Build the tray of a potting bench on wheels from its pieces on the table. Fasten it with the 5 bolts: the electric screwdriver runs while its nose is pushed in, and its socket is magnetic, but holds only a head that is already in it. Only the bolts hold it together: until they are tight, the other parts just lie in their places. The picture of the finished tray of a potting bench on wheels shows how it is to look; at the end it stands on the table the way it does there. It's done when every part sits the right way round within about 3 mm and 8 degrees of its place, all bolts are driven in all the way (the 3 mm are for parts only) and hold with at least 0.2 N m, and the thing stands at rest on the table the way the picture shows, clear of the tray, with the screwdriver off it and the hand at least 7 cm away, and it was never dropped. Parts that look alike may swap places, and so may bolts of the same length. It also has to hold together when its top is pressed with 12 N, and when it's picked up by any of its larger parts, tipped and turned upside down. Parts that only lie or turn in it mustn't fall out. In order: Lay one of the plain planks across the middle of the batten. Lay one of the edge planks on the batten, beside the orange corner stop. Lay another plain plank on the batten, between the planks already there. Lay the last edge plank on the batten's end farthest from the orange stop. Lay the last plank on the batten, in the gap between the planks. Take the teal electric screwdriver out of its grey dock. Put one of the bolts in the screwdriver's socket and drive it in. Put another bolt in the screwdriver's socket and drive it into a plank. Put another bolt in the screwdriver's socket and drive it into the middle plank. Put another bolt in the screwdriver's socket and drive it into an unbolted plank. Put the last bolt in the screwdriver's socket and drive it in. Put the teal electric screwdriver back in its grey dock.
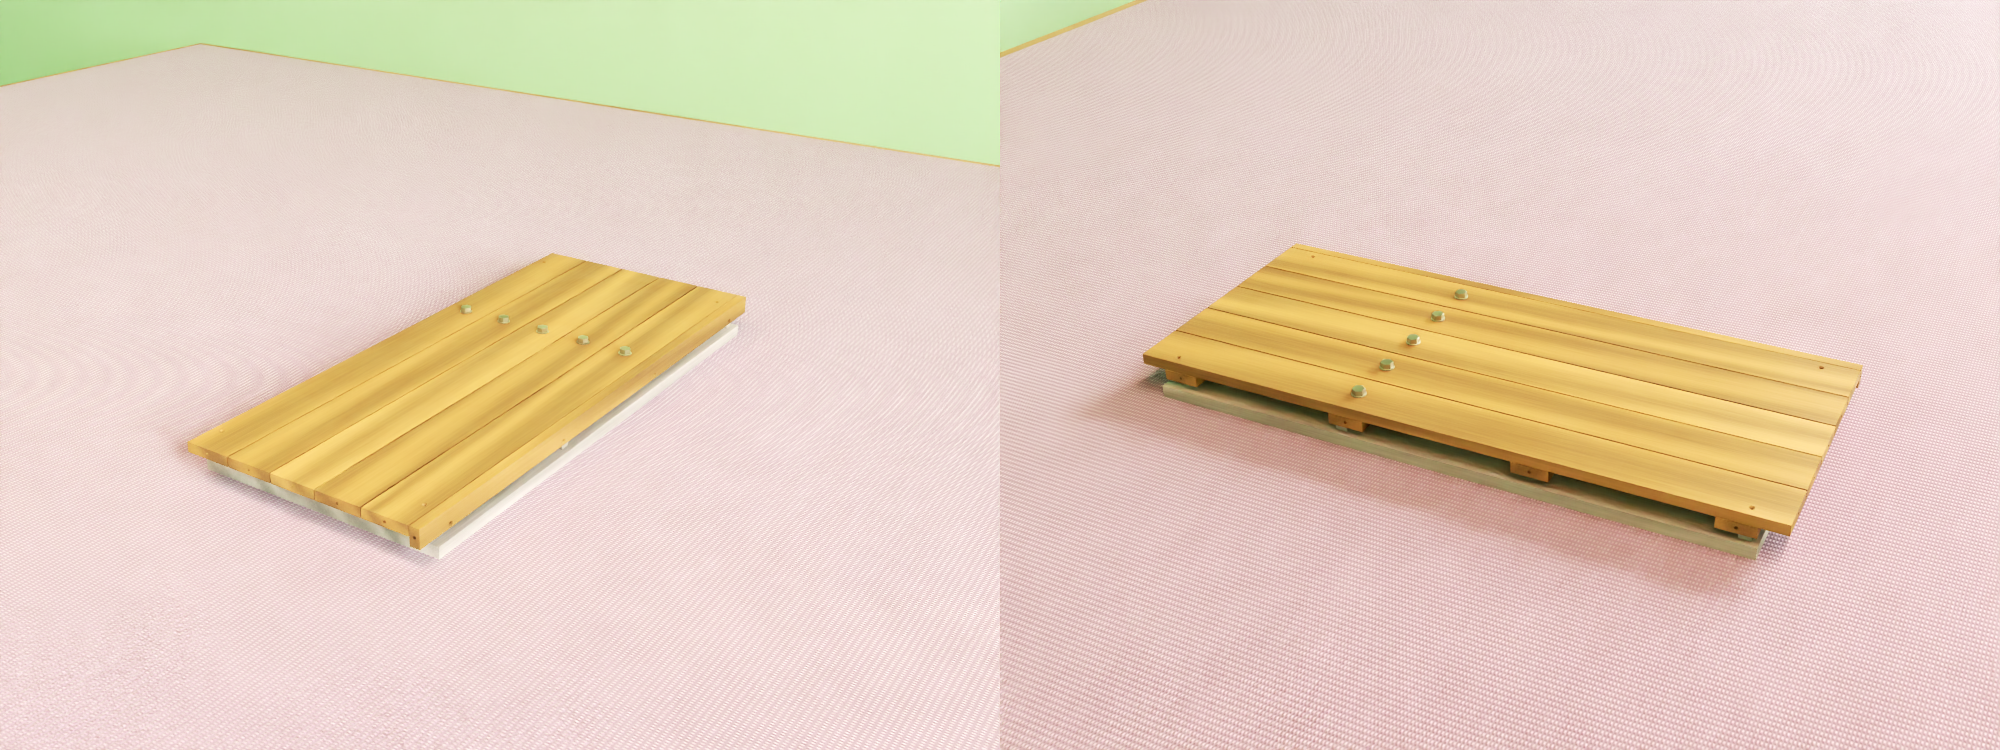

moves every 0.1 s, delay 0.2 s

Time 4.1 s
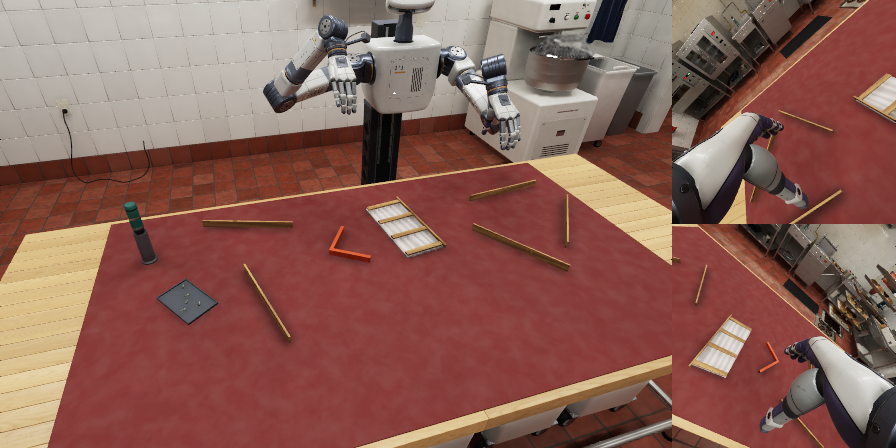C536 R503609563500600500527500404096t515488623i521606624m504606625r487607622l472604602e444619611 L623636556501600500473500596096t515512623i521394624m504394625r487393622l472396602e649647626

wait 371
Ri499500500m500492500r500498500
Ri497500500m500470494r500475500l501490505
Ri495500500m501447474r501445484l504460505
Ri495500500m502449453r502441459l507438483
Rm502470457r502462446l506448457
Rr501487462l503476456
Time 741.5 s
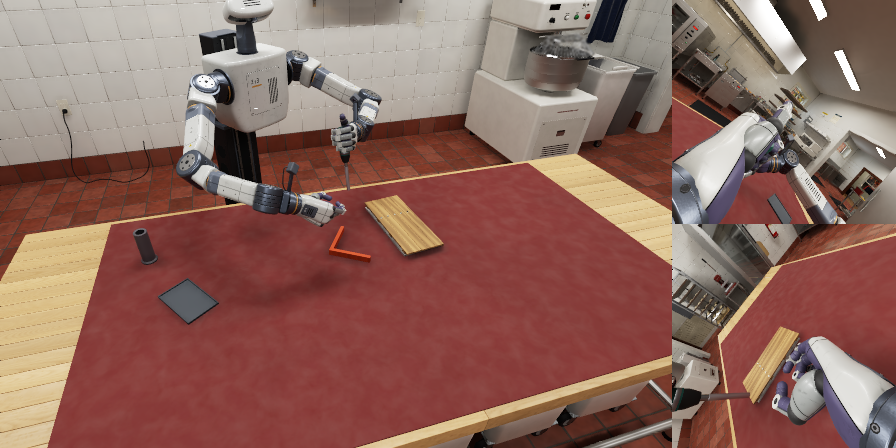C536 R494659499544532584580529448006t518532606i518562608m506543574r490540566l479539559e388647522 L486620528413495450451529582000t565405579i522457576m505459575r489462574l471455575e524641651

B467436422
B471435423
B475436426
B480438429
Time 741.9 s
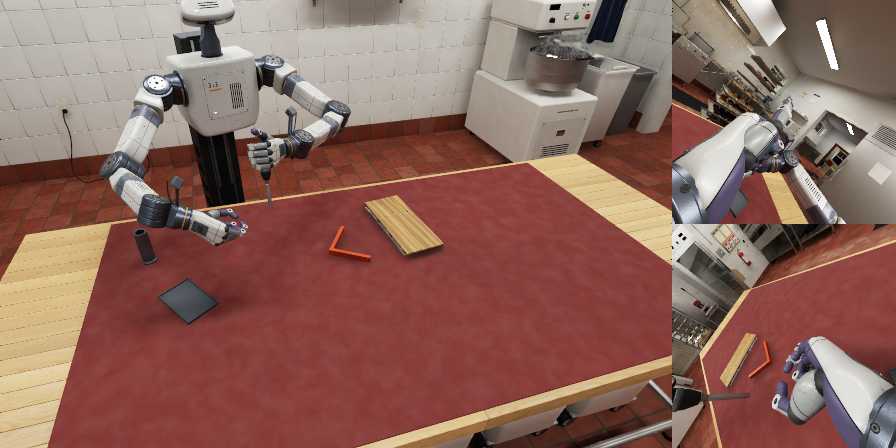C536 R430659475561532573567529431006t518532606i518562608m506543574r490540566l479539559e332647520 L428620504405495470470529591000t565405579i522457576m505459575r489462574l471455575e493641617

B485442434
B489448441
B493455449
B496463458
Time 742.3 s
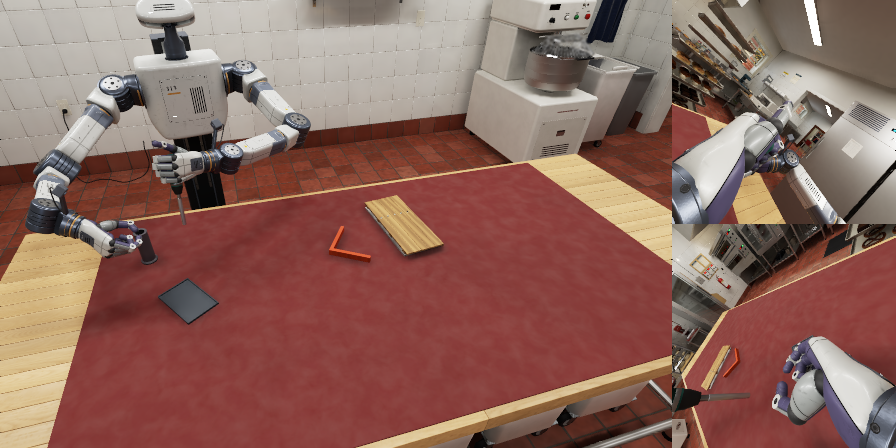C536 R366659459575532558551529419006t518532606i518562608m506543574r490540566l479539559e280647524 L371620488401495490490529595000t565405579i522457576m505459575r489462574l471455575e458641585

B498473468
B499482480
B500492490
hold
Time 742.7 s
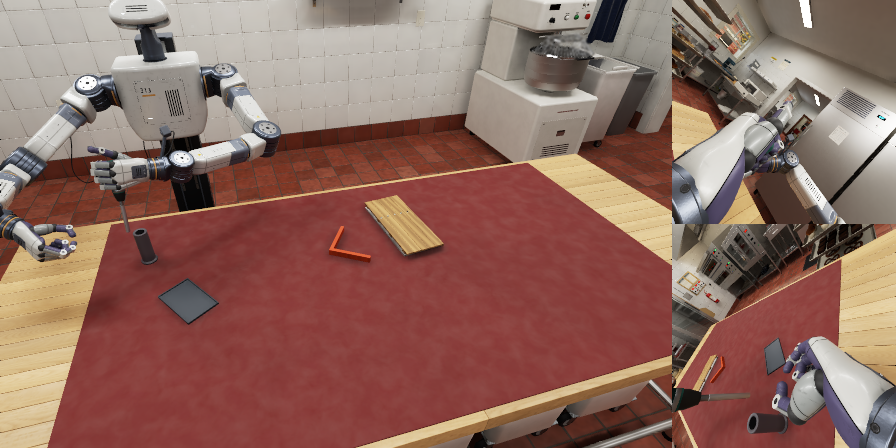C536 R325660453582532548540529413006t518532606i518562608m506543574r490540566l479539559e251647529 L333621482400496504502529596000t565405579i522457576m505459575r489462574l471455575e435641567

hold
hold
hold
hold
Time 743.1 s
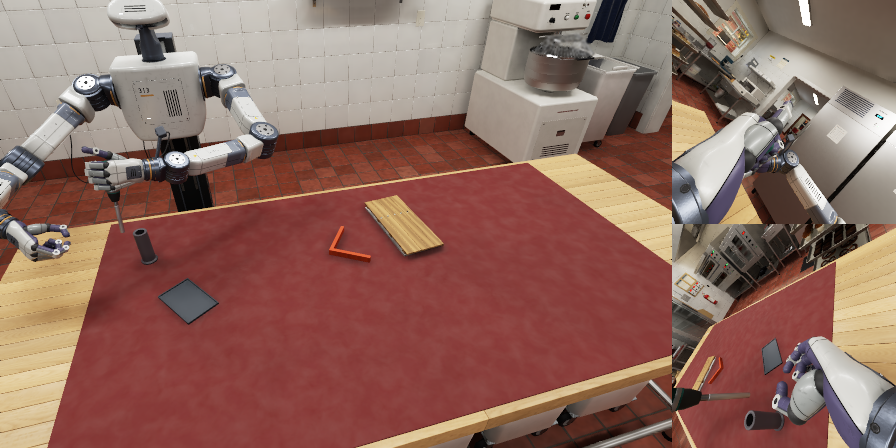C536 R324659454582532547539529413006t518532606i518562608m506543574r490540566l479539559e247647530 L332620482400495505503529596000t565405579i522457576m505459575r489462574l471455575e432641565

hold
hold
hold
hold
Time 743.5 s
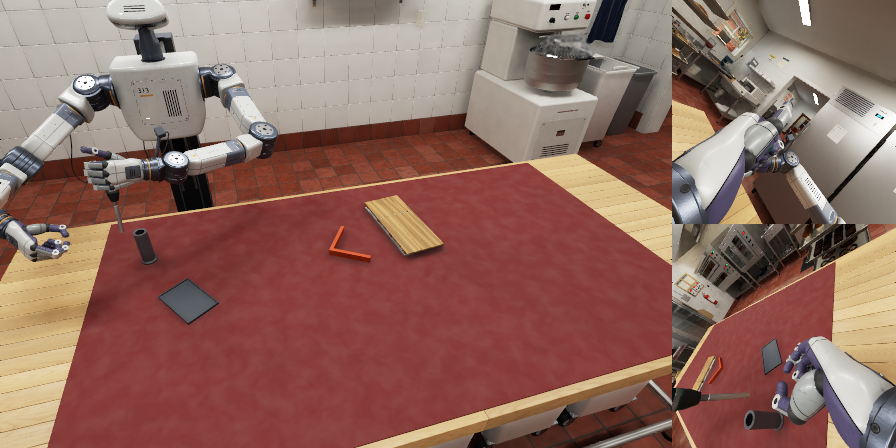C536 R323659453582532547539529413006t518532606i518562608m506543574r490540566l479539559e247647530 L332620482400495505503529596000t565405579i522457576m505459575r489462574l471455575e432641565

hold
hold
R500500500
hold
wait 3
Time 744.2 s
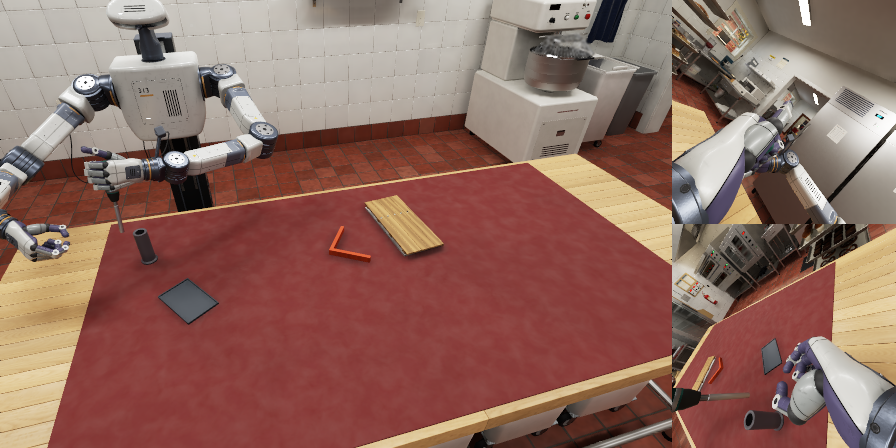C536 R323659453582532547539529413006t518532606i518562608m506543574r490540566l479539559e247647530 L332620482400495505503529596000t565405579i522457576m505459575r489462574l471455575e432641565

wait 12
L500500501
L502500504503503499500
L504501508506506499500
L505502511509510499500
L504504512511512498500
L505504511512512497500e510465497
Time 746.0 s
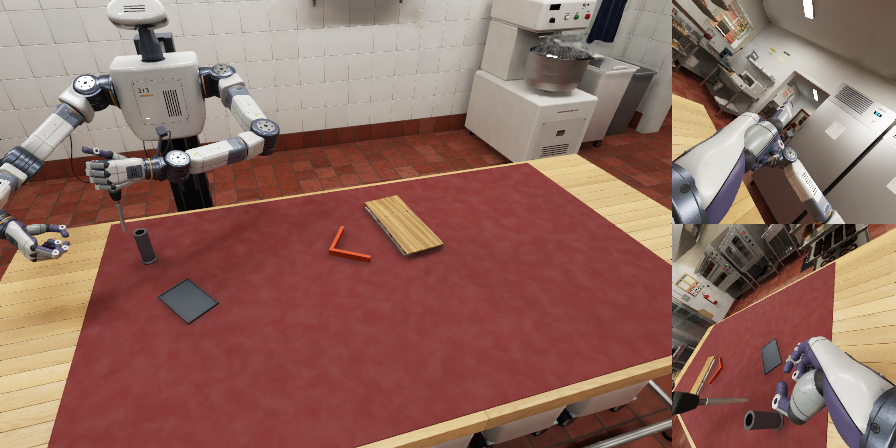C536 R323659453582532547539529413006t518532606i518562608m506543574r490540566l479539559e247647530 L333621484401495509508524597000t565405579i522457576m505459575r489462574l471455575e434638565

L505505509510510497500e508467498
L505508508506507498500
L503509506e503491500
L502508503
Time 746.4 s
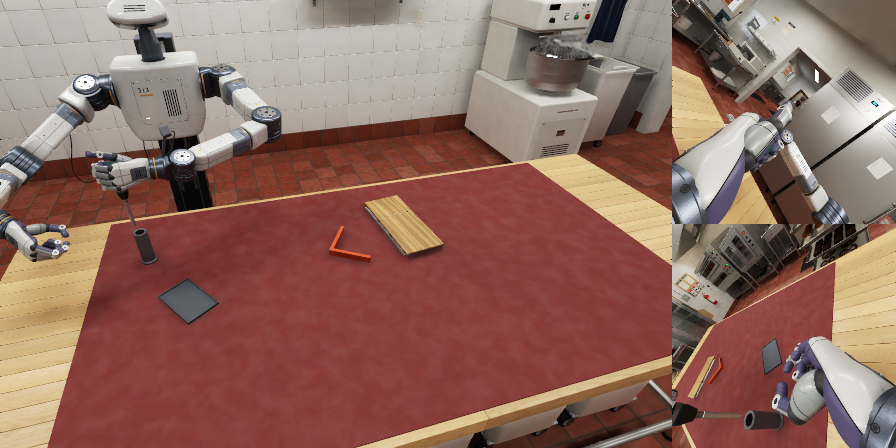C536 R323659453582532547539529413006t518532606i518562608m506543574r490540566l479539559e247646530 L335623488403495523523509597000t565405579i522457576m505459575r489462574l471455575e437627564

hold
hold
hold
hold
hold
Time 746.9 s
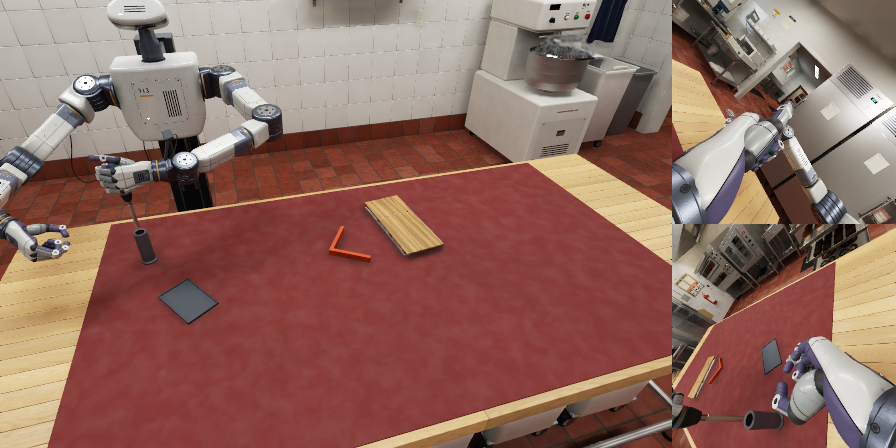C536 R323659453582532547539529413006t518532606i518562608m506543574r490540566l479539559e247647530 L335625489403495525524508597000t565405579i522457576m505459575r489462574l471455575e438626565

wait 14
L499501500
L499504501
L499509501
L500514501
L501519500
L500524500
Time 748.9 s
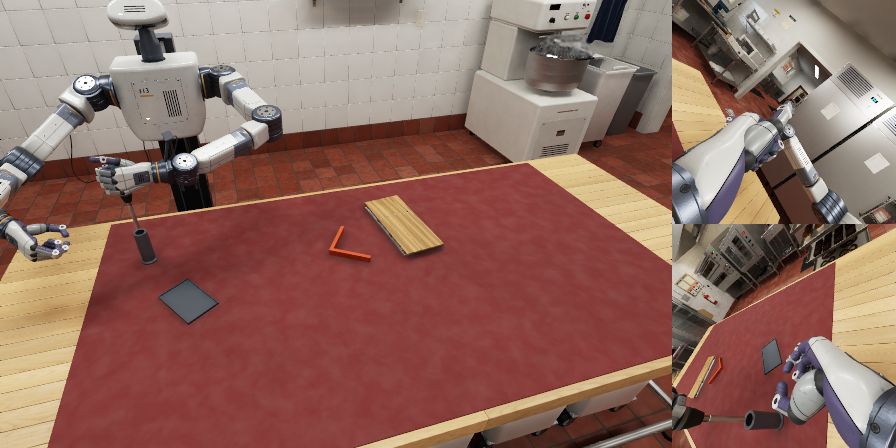C536 R323659453582532547539529413006t518532606i518562608m506543574r490540566l479539559e247647530 L335627490403495525525508597000t565405579i522457576m505459575r489462574l471455575e438627565

L499528500
L498531500
L499530500
L500528500
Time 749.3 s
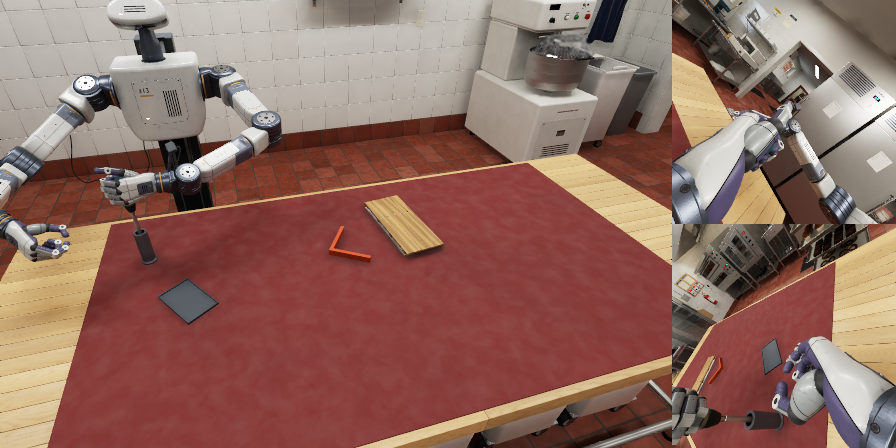C536 R323659453582532547539529413006t518532606i518562608m506543574r490540566l479539559e247647530 L335636490403495525524508597000t565405579i522457576m505459575r489462574l471455575e437633565

L500525500
L499521501
L499516501
L499511501
